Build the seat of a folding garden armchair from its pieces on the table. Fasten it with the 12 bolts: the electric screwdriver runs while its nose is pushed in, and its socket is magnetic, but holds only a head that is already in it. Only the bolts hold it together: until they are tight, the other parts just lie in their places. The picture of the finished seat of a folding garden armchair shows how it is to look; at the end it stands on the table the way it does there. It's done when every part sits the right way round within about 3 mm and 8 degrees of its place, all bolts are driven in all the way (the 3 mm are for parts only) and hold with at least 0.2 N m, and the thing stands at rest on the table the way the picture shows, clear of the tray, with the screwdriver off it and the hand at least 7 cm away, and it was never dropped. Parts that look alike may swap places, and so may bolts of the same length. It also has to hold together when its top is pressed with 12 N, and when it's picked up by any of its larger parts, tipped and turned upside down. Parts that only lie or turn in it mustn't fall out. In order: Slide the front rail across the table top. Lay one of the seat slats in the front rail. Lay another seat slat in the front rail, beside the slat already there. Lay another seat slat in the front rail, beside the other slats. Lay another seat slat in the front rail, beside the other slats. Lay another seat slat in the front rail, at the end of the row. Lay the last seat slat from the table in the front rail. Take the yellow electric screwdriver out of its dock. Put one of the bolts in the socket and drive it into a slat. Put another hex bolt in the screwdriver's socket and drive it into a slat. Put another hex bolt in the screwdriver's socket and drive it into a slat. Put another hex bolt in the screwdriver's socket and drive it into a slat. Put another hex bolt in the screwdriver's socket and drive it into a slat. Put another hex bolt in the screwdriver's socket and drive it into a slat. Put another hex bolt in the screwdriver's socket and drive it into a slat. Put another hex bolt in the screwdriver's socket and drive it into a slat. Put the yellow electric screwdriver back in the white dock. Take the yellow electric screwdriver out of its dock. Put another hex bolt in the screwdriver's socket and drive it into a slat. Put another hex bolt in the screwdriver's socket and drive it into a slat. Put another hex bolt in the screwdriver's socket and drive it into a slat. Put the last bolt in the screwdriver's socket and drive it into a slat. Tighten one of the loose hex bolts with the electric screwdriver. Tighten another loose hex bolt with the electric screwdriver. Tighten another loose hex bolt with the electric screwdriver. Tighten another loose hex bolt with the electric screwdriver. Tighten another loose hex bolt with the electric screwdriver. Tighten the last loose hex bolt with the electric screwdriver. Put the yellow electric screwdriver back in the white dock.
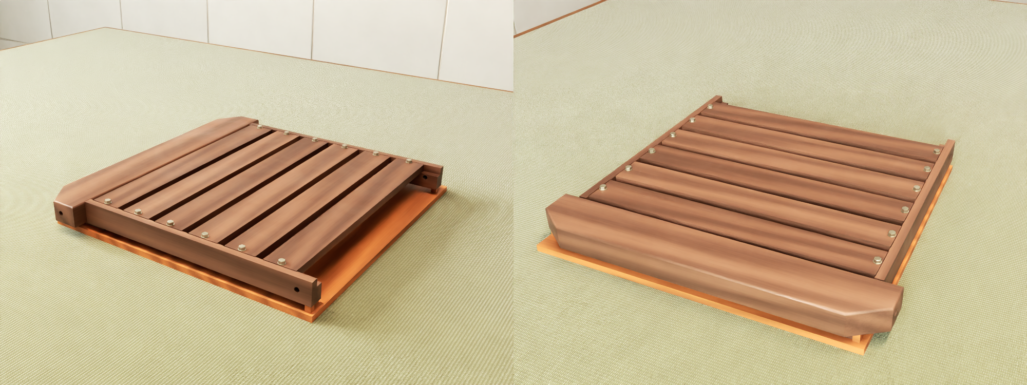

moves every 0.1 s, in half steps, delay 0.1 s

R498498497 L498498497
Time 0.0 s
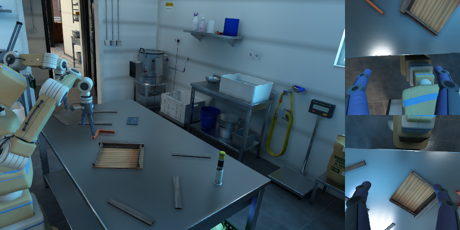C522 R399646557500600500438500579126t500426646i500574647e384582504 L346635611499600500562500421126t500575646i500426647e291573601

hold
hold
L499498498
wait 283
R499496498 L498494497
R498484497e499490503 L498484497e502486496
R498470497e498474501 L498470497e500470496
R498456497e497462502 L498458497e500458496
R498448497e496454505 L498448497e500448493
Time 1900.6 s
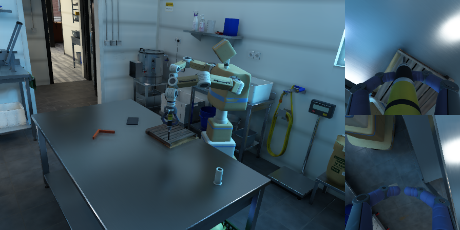C522 R512691837499600500403499477006t500488630i500511630e545606876 L509681659503600498403503525023t500521630i500482630e562597668

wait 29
L506496501
L506492501
hold
L504494502
hold
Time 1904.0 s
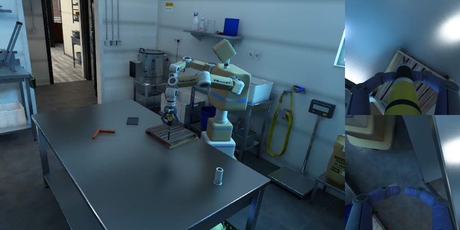C522 R512691837499600500403499477006t500488630i500511630e545606876 L509680659503600498403504525023t500522630i500482630e562596668

L503496501
L503498501
hold
L506498501
hold
L507498500
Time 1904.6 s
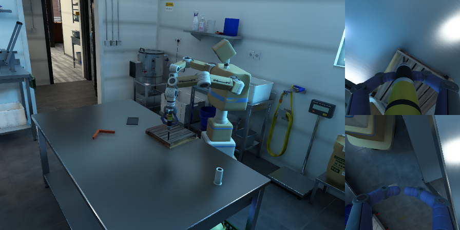C522 R512691837499600500403499477006t500488630i500511630e545606876 L509681659503600498403504525023t500522630i500482630e561597669

hold
L504498502
hold
L503498501
hold
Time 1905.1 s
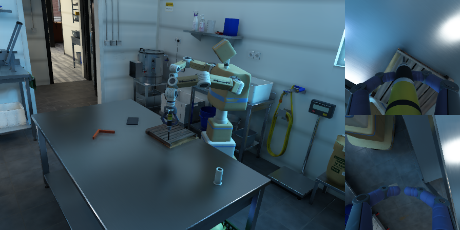C522 R512691837499600500403499477006t500488630i500511630e545606876 L509681659503600498403503525023t500522630i500482630e561597669

L506498498
hold
L508494502
L508496505
L505496504
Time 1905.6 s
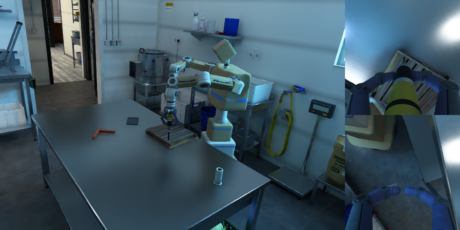C522 R512691837499600500403499477006t500488630i500511630e545606876 L509681659503600498403503525023t500522630i500482630e561597668

L503496501
hold
L504498500
hold
L506498501
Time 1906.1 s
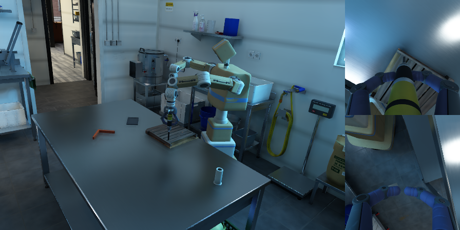C522 R512691837499600500403499477006t500488630i500511630e545606876 L509681659503600498403504525023t500522630i500482630e561597669

hold
hold
hold
hold
hold
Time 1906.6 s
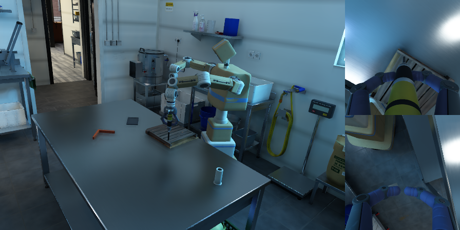C522 R512691837499600500403499477006t500488630i500511630e545606876 L509681659503600498403503525023t500522630i500482630e561597669

hold
hold
hold
hold
hold
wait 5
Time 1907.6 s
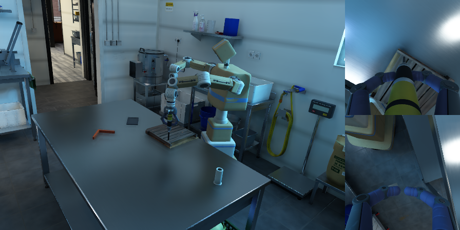C522 R512691837499600500403499477006t500488630i500511630e545606876 L509681659503600498403503525023t500522630i500482630e561597668

hold
hold
hold
hold
hold
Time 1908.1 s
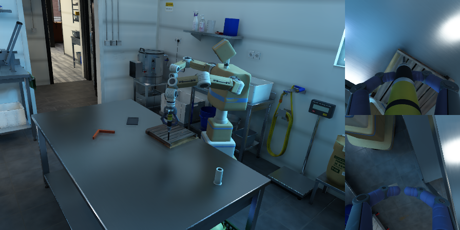C522 R512691837499600500403499477006t500488630i500511630e545606876 L509681659503600498403503525023t500522630i500482630e561597668

hold
hold
hold
hold
hold
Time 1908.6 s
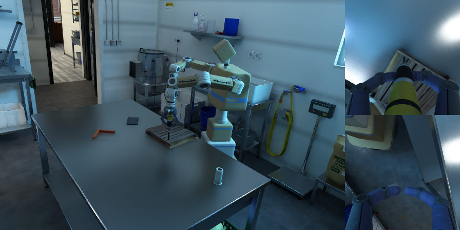C522 R512691837499600500403499477006t500488630i500511630e545606876 L509681659503600498403503525023t500522630i500482630e561597668

hold
hold
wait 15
L506498501
L507500500
L506500498
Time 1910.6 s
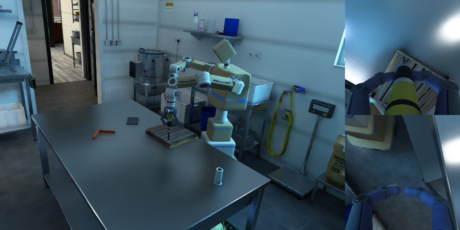C522 R512691837499600500403499477006t500488630i500511630e545606876 L509682659503600498403504525023t500522630i500482630e561597668

L506498498
L506498501
L506498501
L506500501
hold
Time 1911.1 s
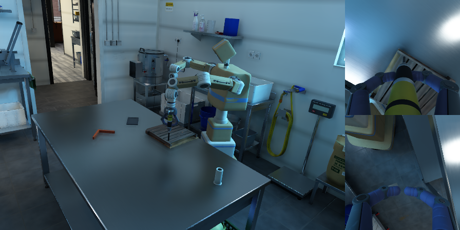C522 R512691837499600500403499477006t500488630i500511630e545606876 L509682659503600498403504525023t500522630i500482630e561598668

L506498501
L506496498
hold
hold
hold
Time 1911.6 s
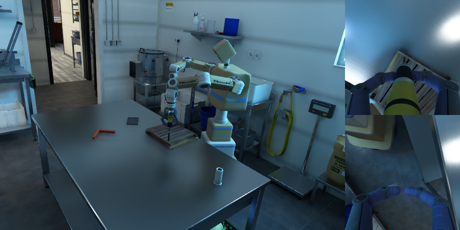C522 R512691837499600500403499477006t500488630i500511630e545606876 L509683659503600498403503525023t500521630i500482630e562598667

hold
L504496502
hold
L505496504
hold
L504496502
L504498502
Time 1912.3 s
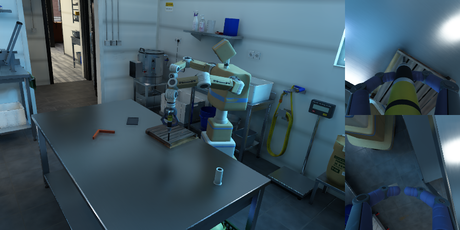C522 R512691837499600500403499477006t500488630i500511630e545606876 L509683659503600498403503525023t500522630i500482630e561598668

hold
L506496501
L506496498
hold
hold
hold
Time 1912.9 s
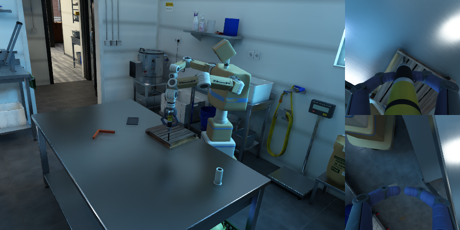C522 R512691837499600500403499477006t500488630i500511630e545606876 L509683659503600498403503525023t500521630i500482630e561598668

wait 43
L506498501
L506502501
L506504501
L504506500
L504508500
L504508500
L506508501
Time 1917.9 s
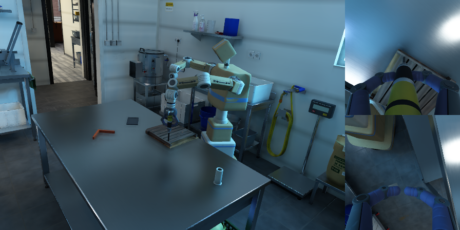C522 R512691837499600500403499477006t500488630i500511630e545606876 L509683659503600498403503525023t500522630i500482630e561599668

hold
L506506498
hold
hold
hold
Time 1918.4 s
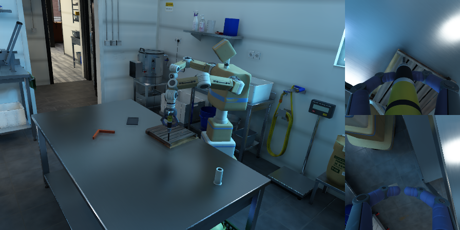C522 R512692837499600500403499477006t500488630i500511630e545606876 L509684659503600497403503525023t500522629i500482630e561599668

hold
hold
hold
hold
hold
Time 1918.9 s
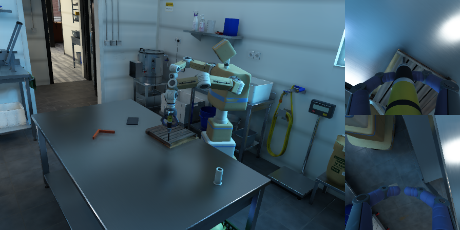C522 R512692837499600500403499477006t500488630i500511630e545606876 L509684659503600498403503525023t500522629i500482630e561599668

hold
hold
hold
hold
hold
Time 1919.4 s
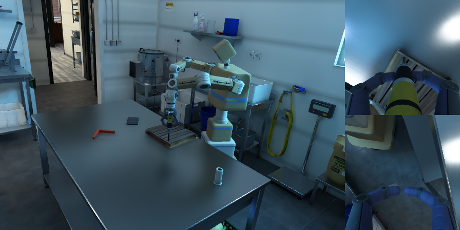C522 R512691837499600500403499477006t500488630i500511630e545606876 L509684659503600498403503525023t500522629i500482630e561599668

hold
hold
hold
hold
hold
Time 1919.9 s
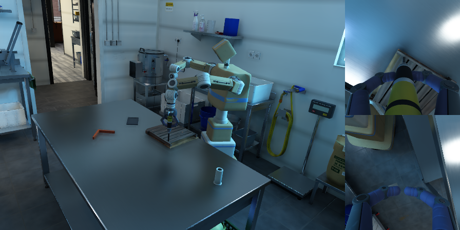C522 R512691837499600500403499477006t500488630i500511630e545606876 L509684659503600498403503525023t500522629i500482630e561599668

hold
hold
hold
hold
hold
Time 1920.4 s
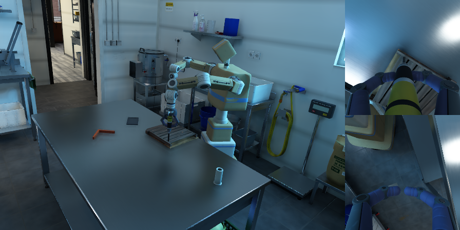C522 R512691837499600500403499477006t500488630i500511630e545606876 L509684659503600498403503525023t500522629i500482630e561599668

hold
hold
hold
hold
hold
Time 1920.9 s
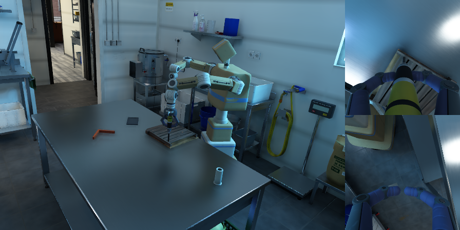C522 R512691837499600500403499477006t500488630i500511630e545606876 L509684659503600498403503525023t500522629i500482630e561599668

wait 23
Li500529480
hold
hold
hold
hold
hold
hold
hold
hold
hold
L506510501
L506514501
L507516500
L507516500
L506518498
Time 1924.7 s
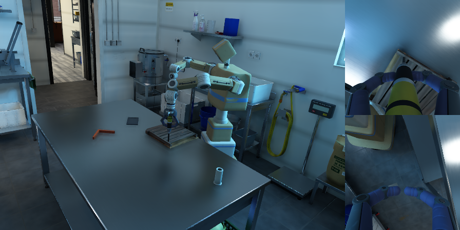C522 R512691837499600500403499477006t500488630i500511630e545606876 L509685659503600497403503525023t500522629i500482629e561600668

L506520498
hold
Li500529482
L506518498t500481490
L506520498
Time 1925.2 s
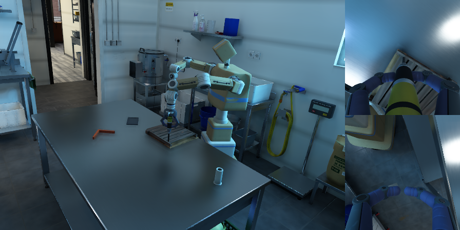C522 R512692837499600500403499477006t500488630i500511630e545606875 L509685659502600497403503525023t500522628i500481628e561600668

hold
hold
hold
hold
hold
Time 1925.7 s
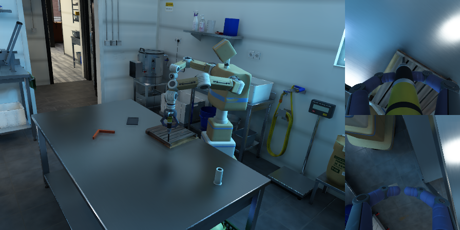C522 R512692837499600500403499477006t500488630i500511630e545606875 L509686659502600497403503525024t500522628i500481628e561600668

hold
hold
hold
hold
hold
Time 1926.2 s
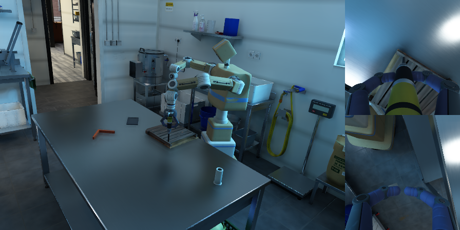C522 R512692837499600500403499477006t500488630i500511630e545606875 L509686659502600497403503524024t500522628i500481628e561600668

hold
hold
hold
hold
hold
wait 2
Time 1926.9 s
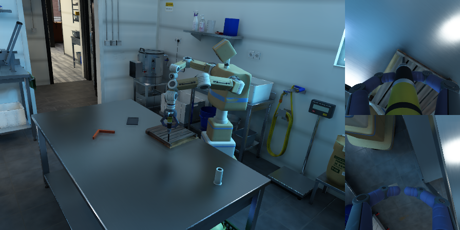C522 R512691837499600500403499477006t500488630i500511630e545606875 L509686659502600497403503525024t500522628i500481628e561600668

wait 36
L507512500499498498500
L507506500499492498500
L507500500500490500500
L507494500500490500500
L507492500500496500500
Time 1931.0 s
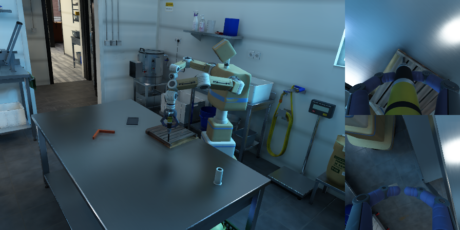C522 R512692837499600500403499477006t500488630i500511630e545606876 L509685660503600497402503521023t500522629i500481629e561600668

L504494500502502499500t500481489i500529481
L504496500502502499500
L504494500500494500500
L506492501
L506490501500502500500i500529480
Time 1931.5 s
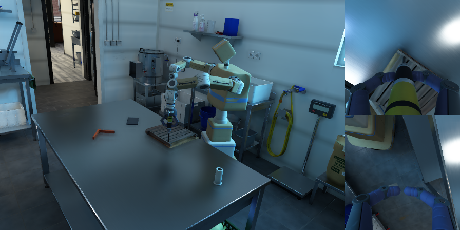C522 R512691837499600500403499477006t500488630i500511630e545606876 L509684659503600498402503518023t500522629i500482630e561599668

L506488501500506500500
L507486503498502501500
L506488506498498501500
L507488507500496500500
L506490506
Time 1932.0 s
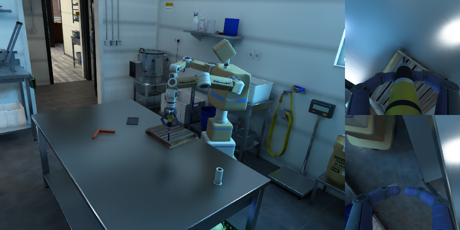C522 R512691837499600500403499477006t500488630i500511630e545606876 L509683660503600497402503519023t500522630i500482630e561598668

L505492504
hold
L506496501
hold
hold
Li500529479
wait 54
Li500529478
hold
hold
hold
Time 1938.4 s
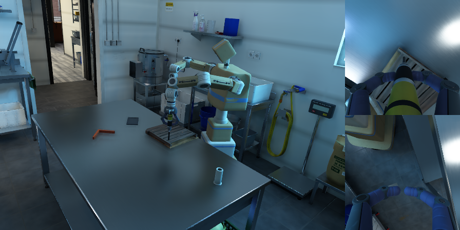C522 R512691837499600500403499477006t500488630i500511630e545606876 L509682660503600497402504518023t500522630i500482630e561597668

Lt500481489
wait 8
L510482505500502500500
L519462514500504500500
L539460532500508500500
L565470554500516500500
L582482566500520500500e544466450
